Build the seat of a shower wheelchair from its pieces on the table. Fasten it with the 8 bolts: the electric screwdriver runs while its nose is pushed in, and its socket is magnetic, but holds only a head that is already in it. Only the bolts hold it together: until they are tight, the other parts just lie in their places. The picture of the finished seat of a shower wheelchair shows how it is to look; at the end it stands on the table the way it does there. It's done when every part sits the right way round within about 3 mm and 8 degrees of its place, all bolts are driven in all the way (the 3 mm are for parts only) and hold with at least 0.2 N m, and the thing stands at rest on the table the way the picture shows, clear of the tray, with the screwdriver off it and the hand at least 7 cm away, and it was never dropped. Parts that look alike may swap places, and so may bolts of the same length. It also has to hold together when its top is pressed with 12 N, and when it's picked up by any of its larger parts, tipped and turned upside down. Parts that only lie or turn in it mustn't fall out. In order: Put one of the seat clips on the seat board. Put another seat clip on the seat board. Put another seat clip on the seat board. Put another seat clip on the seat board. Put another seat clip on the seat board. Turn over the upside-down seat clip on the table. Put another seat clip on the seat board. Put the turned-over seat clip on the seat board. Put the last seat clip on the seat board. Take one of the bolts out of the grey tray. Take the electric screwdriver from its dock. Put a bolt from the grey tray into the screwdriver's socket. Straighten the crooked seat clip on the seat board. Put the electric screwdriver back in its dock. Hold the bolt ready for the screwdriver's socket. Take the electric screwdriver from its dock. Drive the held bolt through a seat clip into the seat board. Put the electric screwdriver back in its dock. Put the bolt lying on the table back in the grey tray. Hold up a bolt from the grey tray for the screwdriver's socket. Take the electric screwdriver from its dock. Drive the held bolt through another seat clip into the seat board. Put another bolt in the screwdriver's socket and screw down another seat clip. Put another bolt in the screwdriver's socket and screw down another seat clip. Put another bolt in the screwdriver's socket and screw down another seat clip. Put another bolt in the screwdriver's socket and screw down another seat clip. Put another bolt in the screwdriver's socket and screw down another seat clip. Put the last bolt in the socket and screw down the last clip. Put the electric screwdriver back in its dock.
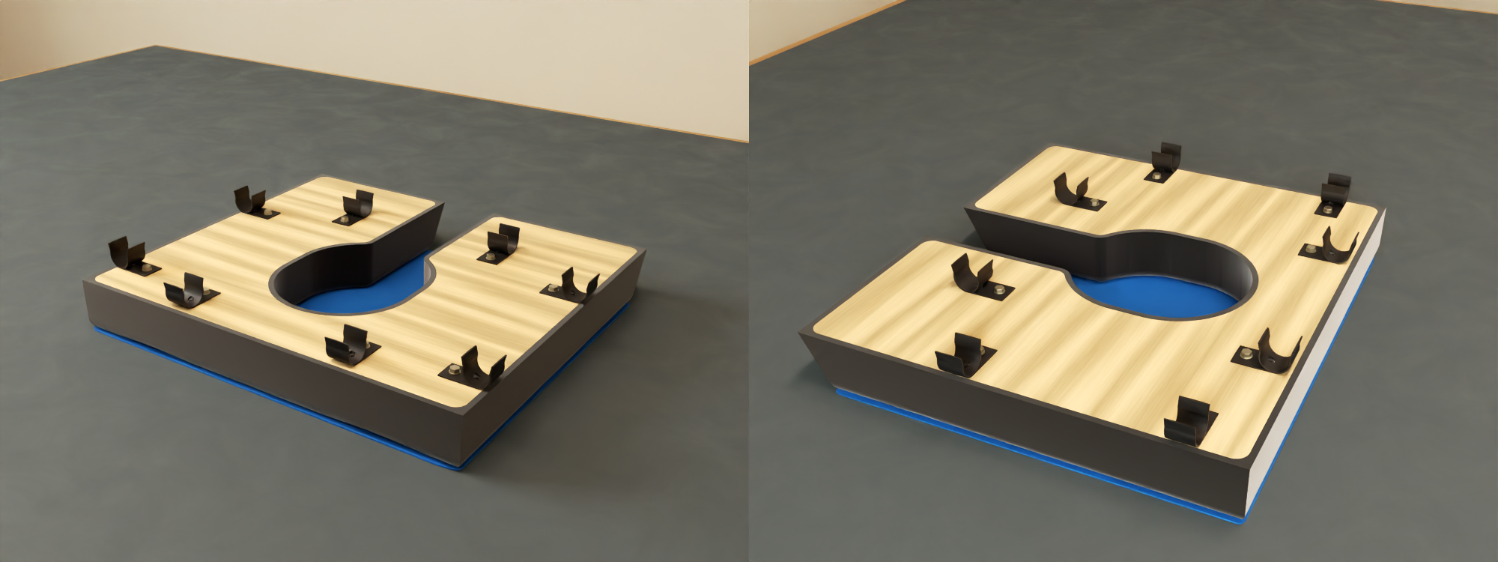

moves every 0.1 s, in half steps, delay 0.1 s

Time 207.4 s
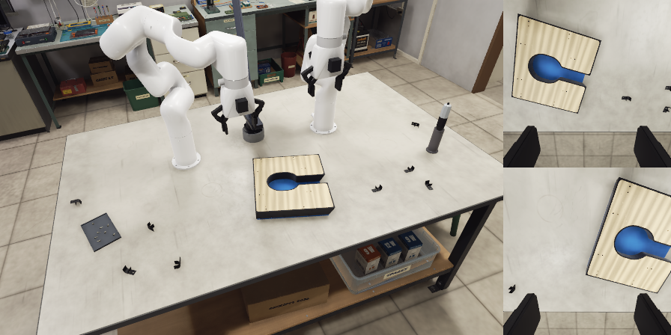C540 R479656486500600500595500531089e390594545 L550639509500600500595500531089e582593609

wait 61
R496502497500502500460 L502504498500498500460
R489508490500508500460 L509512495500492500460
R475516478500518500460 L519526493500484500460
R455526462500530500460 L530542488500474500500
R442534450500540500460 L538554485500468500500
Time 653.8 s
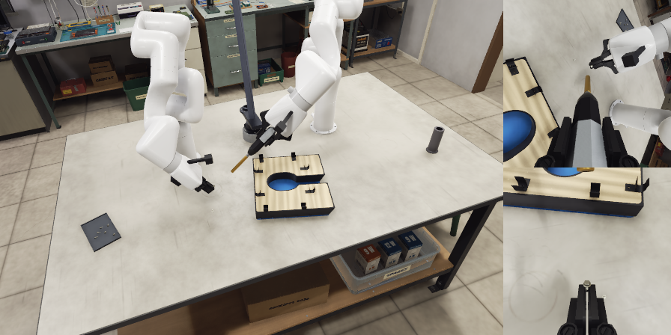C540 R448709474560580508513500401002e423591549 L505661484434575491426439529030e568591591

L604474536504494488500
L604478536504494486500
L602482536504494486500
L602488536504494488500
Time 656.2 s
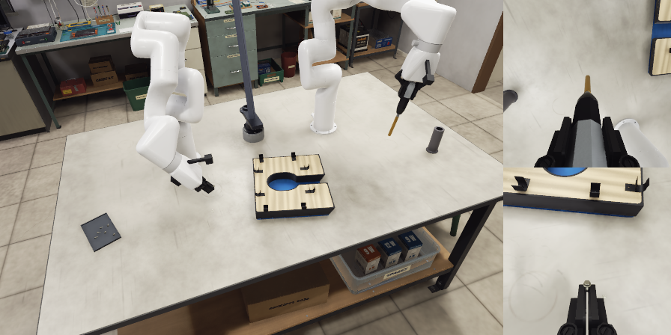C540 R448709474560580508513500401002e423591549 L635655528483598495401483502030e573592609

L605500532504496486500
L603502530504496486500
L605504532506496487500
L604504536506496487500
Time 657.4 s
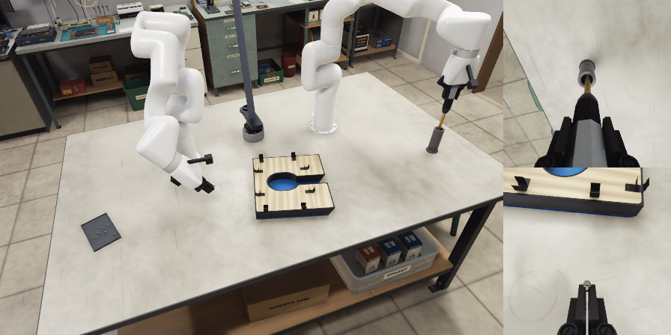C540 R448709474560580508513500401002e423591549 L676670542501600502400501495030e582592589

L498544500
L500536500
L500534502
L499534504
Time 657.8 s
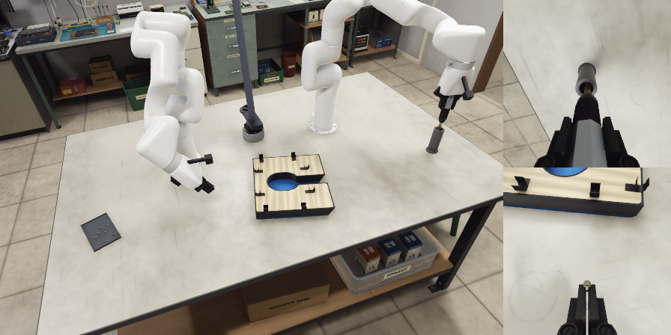C540 R448709474560580508513500401002e423591549 L676680542501600502400501495030e583592587

L502530502
L500528500
L502520498
L502514498
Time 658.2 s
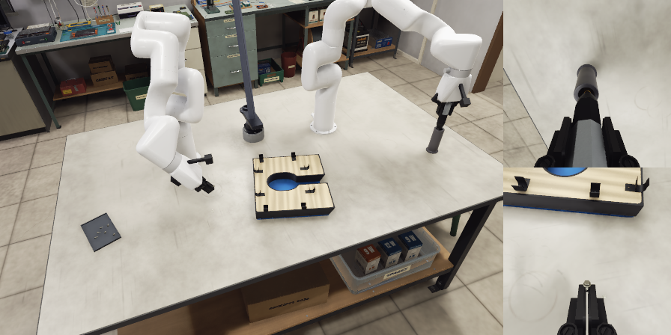C540 R448709474560580508513500401002e423591549 L676686543501600502400501495030e584592585

L502510498
L500506500
L500504500
hold
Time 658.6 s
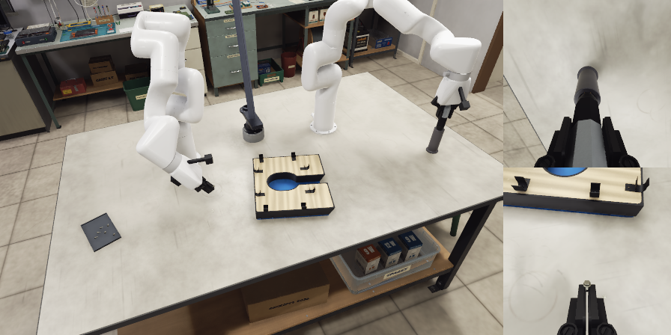C540 R448709474560580508513500401002e423591549 L677688542501600502400501495030e585593584

L500500500500500500500
hold
hold
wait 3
L500498500500500500532
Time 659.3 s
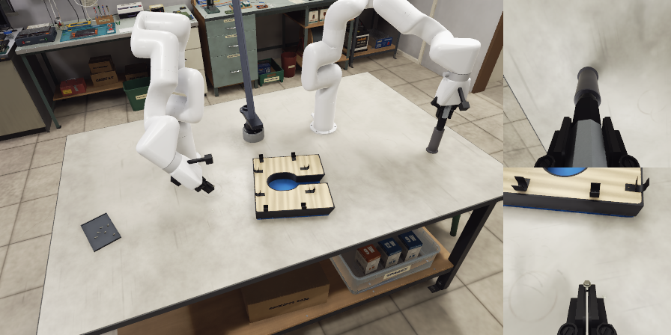C540 R448709474560580508513500401002e423591549 L677689542501600502400501495030e585593584

L500500500
hold
hold
hold
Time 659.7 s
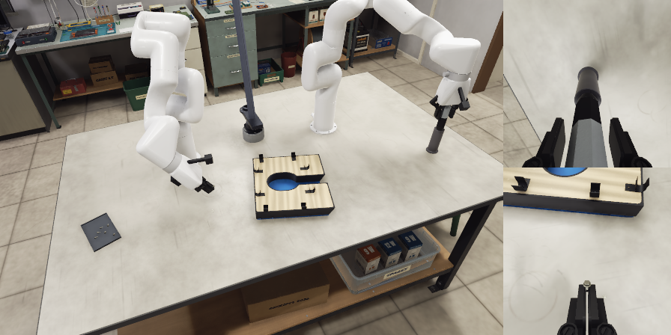C540 R448709474560580508513500401002e423591549 L677689542501600502400501495059e585593584

hold
hold
L500492500
L500480500
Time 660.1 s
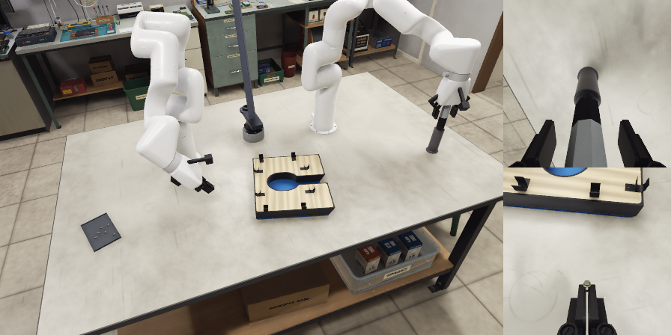C540 R448709474560580508513500401002e423591549 L677688543501600502400501495063e585593585

L502458498
L502440498498500502500
L503428496
L502430498
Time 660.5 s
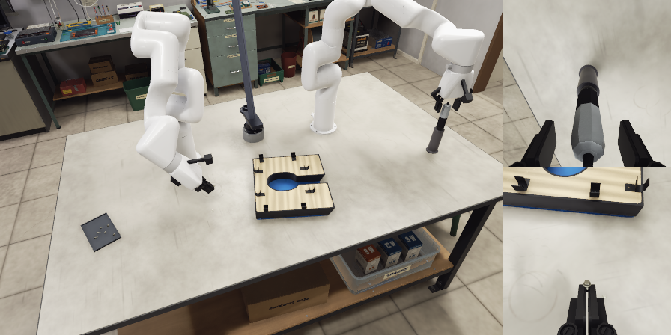C540 R448709474560580508513500401002e423591549 L677677542501600500400501495063e583592588

L502446498500500502500
L502464500
L502482502500500502500
L502490500
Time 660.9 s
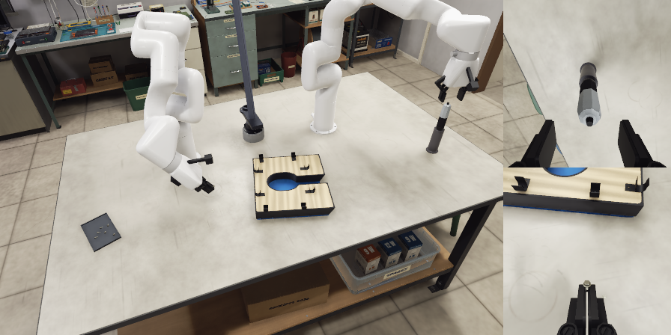C540 R448709474560580508513500401002e423591549 L678669542500600500400500495063e582592589

hold
hold
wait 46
L500500500500500500488
L498504500500498500500
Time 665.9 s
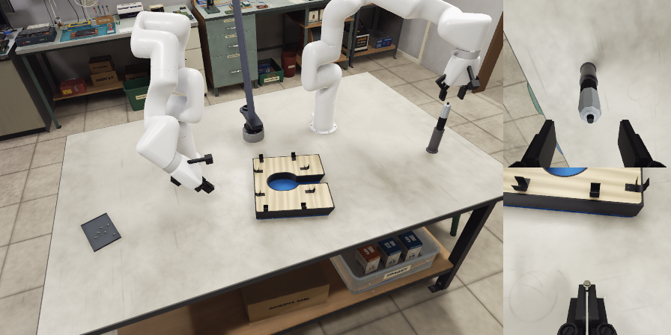C540 R448709474560580508513500401002e423591549 L678669542500600500400500495063e583592589

L498512500500494500500
L496522497500488500500
L494532497500480500500
L494542499500478500500
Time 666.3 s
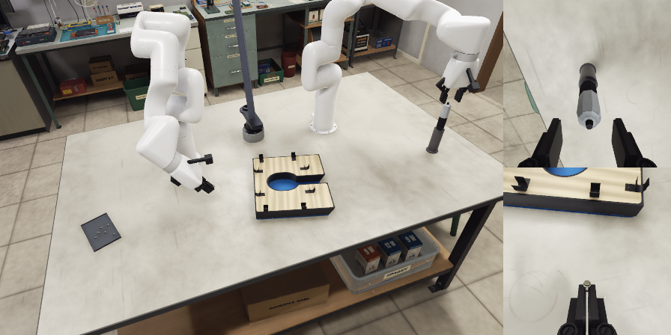C540 R448709474560580508513500401002e423591549 L677672542500600500401500487051e583592588

L496548499500482500496
L498550500500488500500
L500546500
L502540502
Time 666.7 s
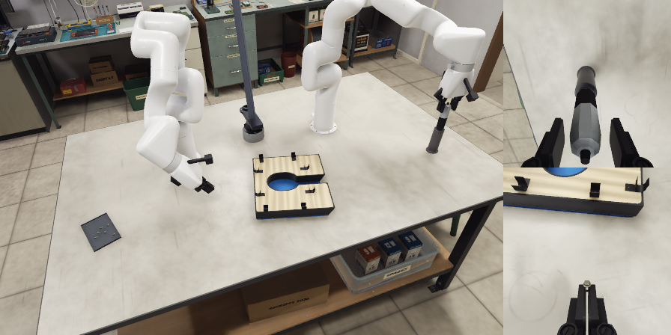C540 R448709474560580508513500401002e423591549 L677682542499600500403499478047e584592586

L502532500
L502520502
L500510500
hold
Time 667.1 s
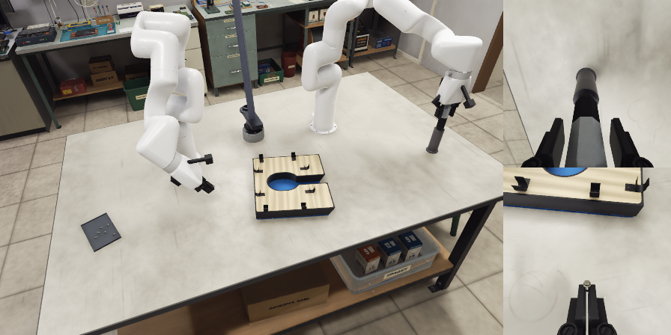C540 R448709474560580508513500401002e423591549 L677687542500600500403500478047e585593585

L500500500500500500460
L500500500500500500460
L500500500500500500460
L500500500500500500460
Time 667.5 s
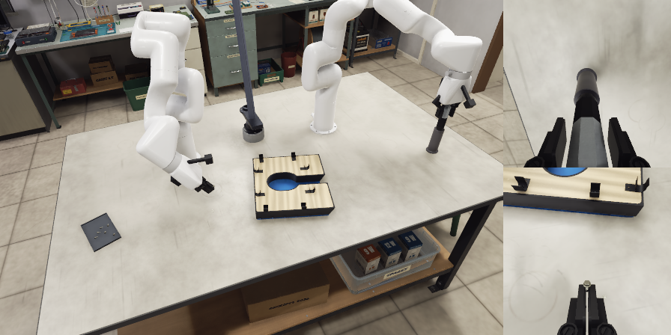C540 R448709474560580508513500401002e423591549 L677687542500600500403500478034e585593584

L500500500500500500466
hold
hold
hold
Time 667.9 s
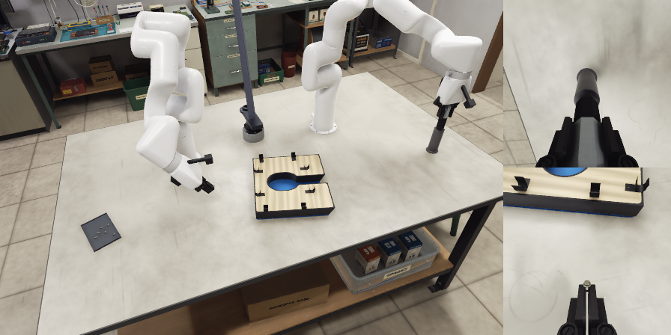C540 R448709474560580508513500401002e423591549 L677687542500600500403500478029e585593584

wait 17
R500498500 L500496500
R500490500 L500488500
R500486500 L500474500
R498496500500500502500 L502460500
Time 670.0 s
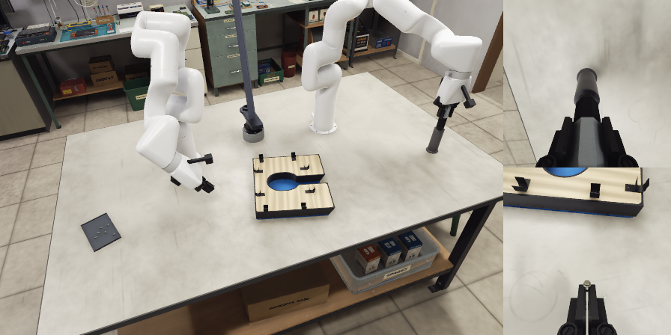C540 R448708474560580508513500401002e424592551 L677686542499600500403499478029e584592585

R494512501501500504500 L504450501
R494520503499500504500 L502442500
R496516501499500504500 L500434498
R500510502 L500432498
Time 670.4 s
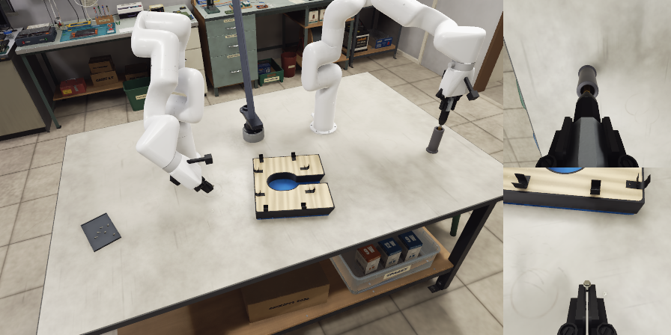C540 R446710474558581508513500401002e423591549 L677674542500600500403500478029e583592588

L500434500
L500436498500500500500
L495432493
L469442490501498504500
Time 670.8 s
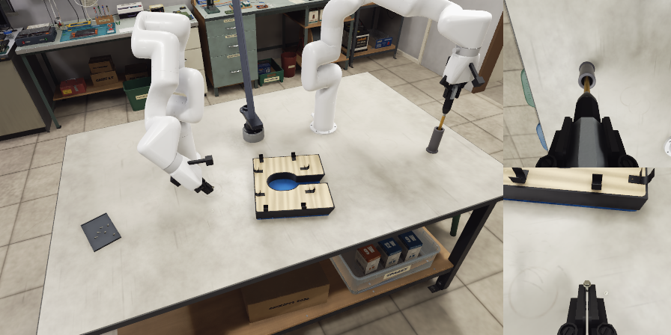C540 R447710474557582508513500401002e423591549 L677663542500600500403500478029e582591590

L440456484503496506500
L415474474505494511500
L400486464504494513500
L392496463506492513500
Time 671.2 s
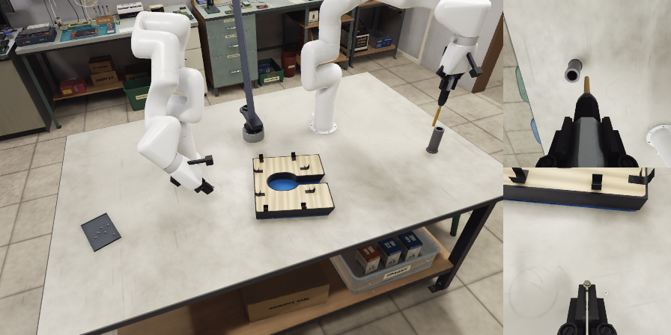C540 R447710474557582508513500401002e423591549 L664655538495600501403496475029e578591597

L390496463504492513500
L392498465504492513500e489502535
L391502467504492515500
L394500465504492515500
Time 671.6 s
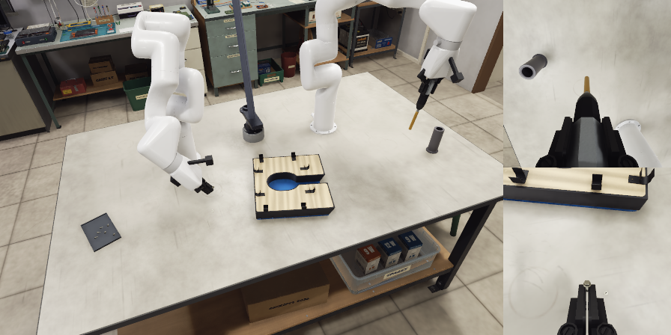C540 R447710474557582508513500401002e423591549 L642655531486599504406489469029e575591604

L392498463504492515500
L390498461504492513500
L392498463502492512500
L392496463502492514500
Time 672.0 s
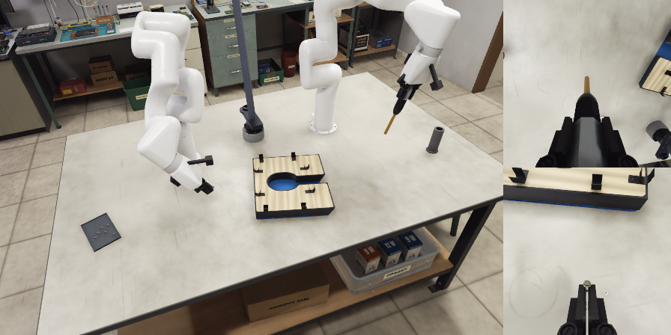C540 R447710474557582508513500401002e423591549 L620655523477597506409481463029e573591607

L396494466502492514500
L396496466504492513500
L396496466502490512500
L396498466502490514500
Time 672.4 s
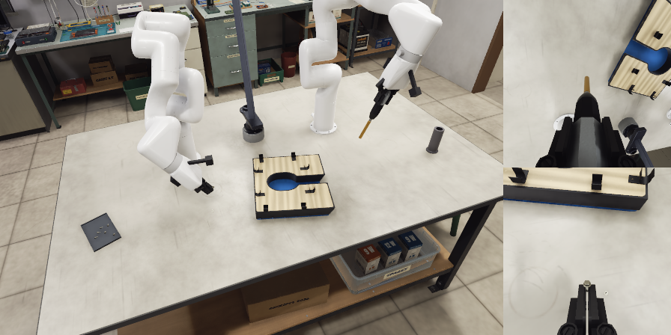C540 R447710474557582508513500401002e423591549 L598654516468595507413474457029e572592608

L398496464502490514500
L400498464502490514500
L402500464502490512500
L400500464502490512500
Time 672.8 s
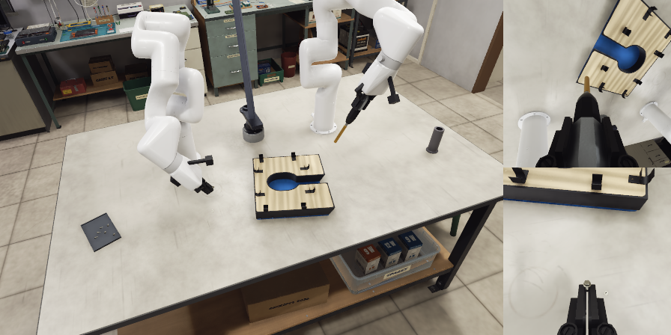C540 R447710474557582508513500401002e423591549 L577654509459591506420467450029e572591607

L396500462502490514500
L400498462500490514500
L398500462500490514500
L392500463500490514500
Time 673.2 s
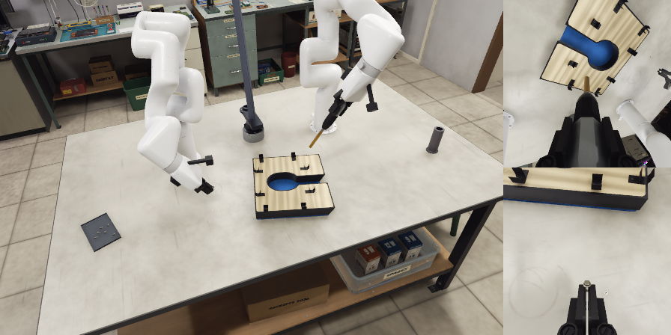C540 R447710474557582508513500401002e423591549 L555654502451587504427461445029e571591604

L392502463500488512500
L394502465500488512500
L396506466500488514500
L398514466500488514500
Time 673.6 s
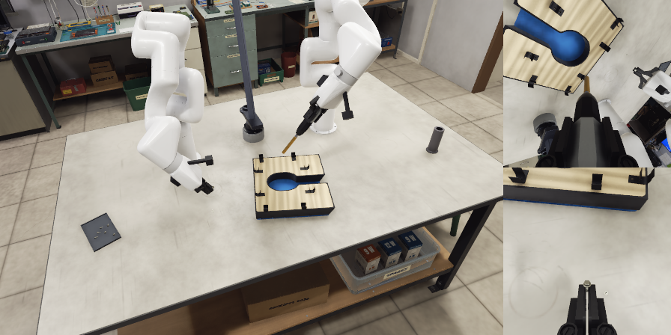C540 R447710474557582508513500401002e423591549 L533655495443582502434456439029e570591599

L394522465498488514500
L394528465498488514500
L392532463498488514500
L396536462500488514500
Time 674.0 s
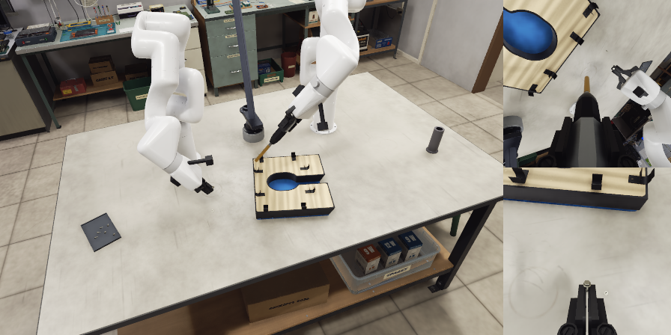C540 R447710474557582508513500401002e423591549 L512659488436577497444450434029e568591591

L400536460498488512500
L416536466499488510500
L433536477497492508500
L456532484497494506500
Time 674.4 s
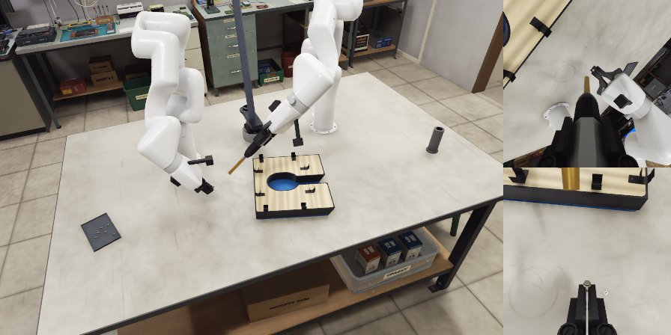C540 R447710474557582508513500401002e423591549 L492667482431572493453447429029e565592581

L473526490
hold
hold
hold
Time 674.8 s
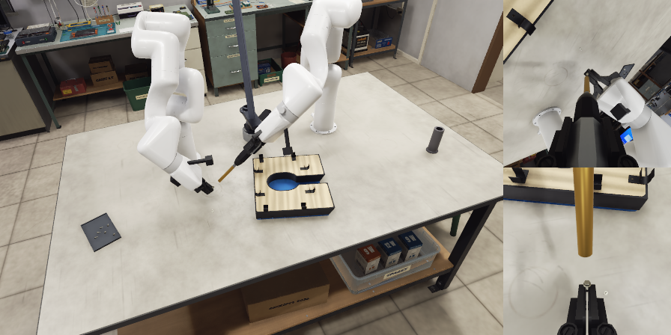C540 R447710474557582508513500401002e423591549 L487672480430571491455446429029e564593578

hold
hold
L500500500
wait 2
L500498500
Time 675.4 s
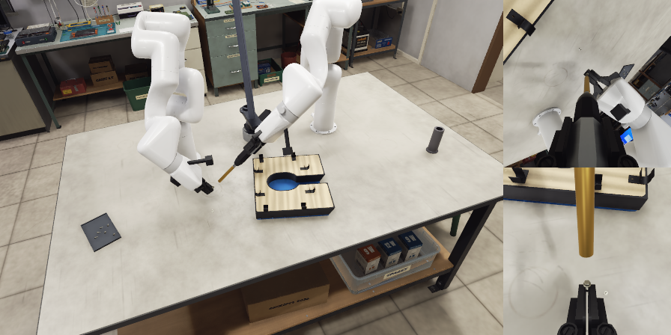C540 R447710474557582508513500401002e423591549 L487672480430571490455446429029e564593578

hold
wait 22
L496502499
L490510499
L482518498
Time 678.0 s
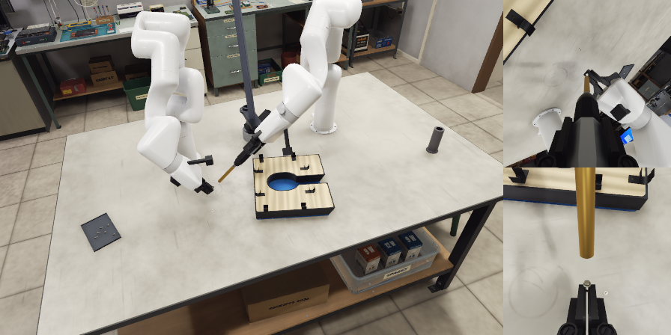C540 R447710474557582508513500401002e423591549 L486673480430571490455446429029e564593578

L478518497
L480514495
L486510496
L492508499
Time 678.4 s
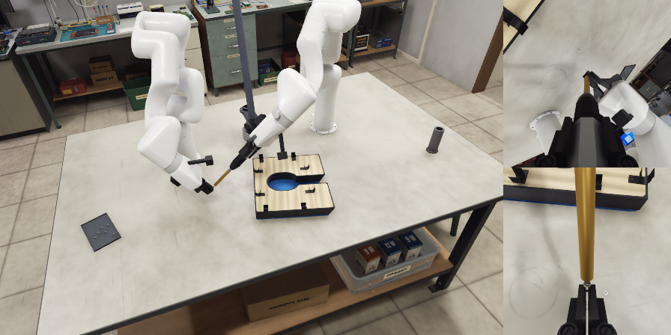C540 R447710474557582508513500401002e423591549 L482676479430571491455446429029e562594574

L494502499
L494500499
L498502500
R500498500 L498502500
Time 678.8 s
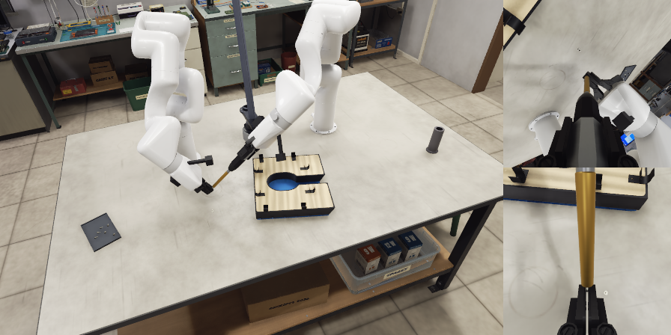C540 R446710474557582508513500401002e423591549 L482677479430571490455446429029e562594574

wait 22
L500500500
L502498500
hold
hold
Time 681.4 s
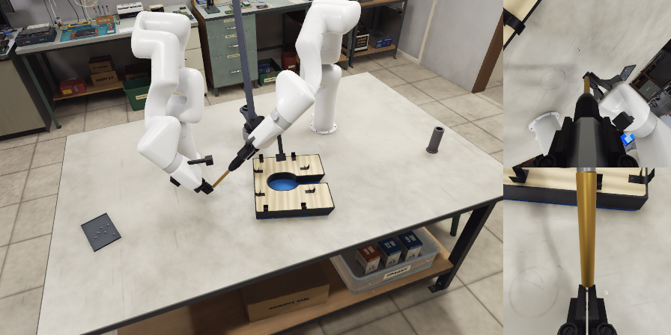C540 R446710474557582508513500401002e423591549 L482677479430571490455446429029e562594574

L500500500
hold
L498502502
hold
L498502502490510499500
L498502502476524497500
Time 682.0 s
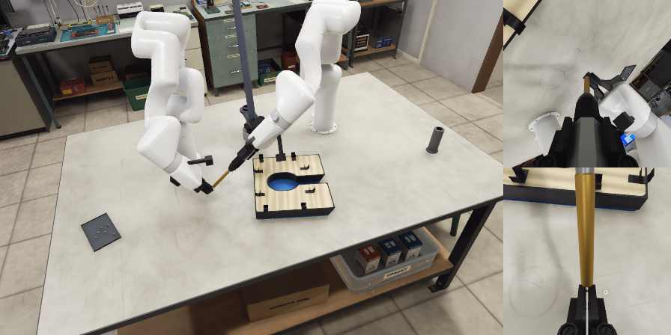C540 R446710474557582508513500401002e423591549 L482677479430570490453444432029e562594574

L498502502460540495500
L498502502448552493500
L498502500443560492500
L498502500439562492500
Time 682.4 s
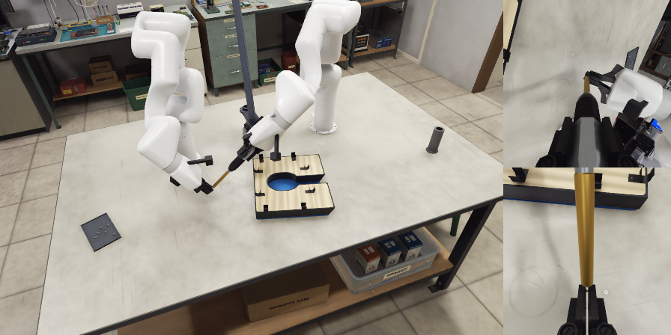C540 R446710474557582508513500401002e423591549 L482677479430570491432430480029e562594574

L498502502443560490500
L498500502445554490500
L498502500458540494500
L500502500476526497500
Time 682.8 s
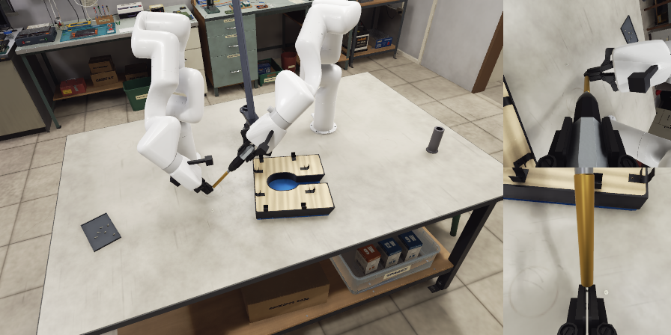C540 R446710474557582508513500401002e423591549 L481677479430571490429434524029e562594574

L500500500488514498500
L500500500
hold
hold
